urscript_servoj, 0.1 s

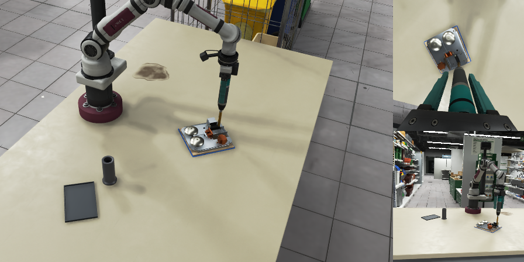R joints -10 38 78 -22 76 -24, 466 82 931, 0 -1 -100, -23 97 -1, 50. Camera 786 -1160 1820, -24 73 -64, 93 36 7
servoj([-0.1780, 0.6633, 1.3540, -0.3818, 1.3275, -0.4232])
rq_move(95)

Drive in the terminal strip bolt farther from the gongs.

servoj([-0.1749, 0.6625, 1.3549, -0.3744, 1.3266, 0.0032])
